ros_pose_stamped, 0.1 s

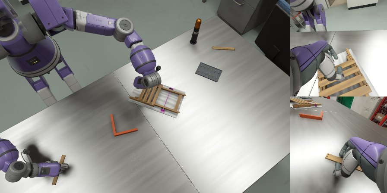R 494 -156 2, -25 24 -94, 70 72 -1, 16, tips 17 25 106, 17 68 108, 6 43 74, -10 40 66. L 373 454 55, -1 30 -95, 81 56 17, 16, tips 17 -25 106, 17 -68 107, 7 -44 74, -10 -41 66. Base. Camera 896 149 1100, -39 23 -89, 55 83 -3
right_pose: {position: {x: 0.4941, y: -0.1559, z: 0.0015}, orientation: {x: -0.371, y: -0.912, z: -0.063, w: 0.162}}
right_gripper: {position: 0.0155}
right_thumb: {thumb_x: 0.0174, thumb_y: 0.0253, thumb_z: 0.1063}
right_index: {index_x: 0.0174, index_y: 0.0684, index_z: 0.1077}
right_middle: {middle_x: 0.0064, middle_y: 0.0431, middle_z: 0.0738}
right_ring: {ring_x: -0.0102, ring_y: 0.0402, ring_z: 0.0657}
left_pose: {position: {x: 0.3732, y: 0.4544, z: 0.0554}, orientation: {x: -0.450, y: -0.880, z: -0.133, w: 0.075}}
left_gripper: {position: 0.0158}
left_thumb: {thumb_x: 0.0171, thumb_y: -0.0252, thumb_z: 0.1062}
left_index: {index_x: 0.0171, index_y: -0.0682, index_z: 0.1074}
left_middle: {middle_x: 0.0065, middle_y: -0.0438, middle_z: 0.0737}
left_ring: {ring_x: -0.0099, ring_y: -0.0406, ring_z: 0.0662}
base: {forward: 0.0000, left: 0.0000, turn_left: 0.000}

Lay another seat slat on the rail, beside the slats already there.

right_pose: {position: {x: 0.4941, y: -0.1559, z: -0.0045}, orientation: {x: -0.372, y: -0.912, z: -0.063, w: 0.162}}
right_gripper: {position: 0.0157}
right_thumb: {thumb_x: 0.0175, thumb_y: 0.0256, thumb_z: 0.1071}
right_index: {index_x: 0.0176, index_y: 0.0686, index_z: 0.1076}
right_middle: {middle_x: 0.0064, middle_y: 0.0438, middle_z: 0.0732}
right_ring: {ring_x: -0.0102, ring_y: 0.0402, ring_z: 0.0658}
left_pose: {position: {x: 0.3731, y: 0.4544, z: 0.0553}, orientation: {x: -0.450, y: -0.880, z: -0.132, w: 0.075}}
left_thumb: {thumb_x: 0.0171, thumb_y: -0.0257, thumb_z: 0.1062}
left_index: {index_x: 0.0169, index_y: -0.0682, index_z: 0.1074}
left_middle: {middle_x: 0.0065, middle_y: -0.0439, middle_z: 0.0738}
left_ring: {ring_x: -0.0099, ring_y: -0.0408, ring_z: 0.0657}
base: {forward: 0.0000, left: -0.0001, turn_left: 0.000}
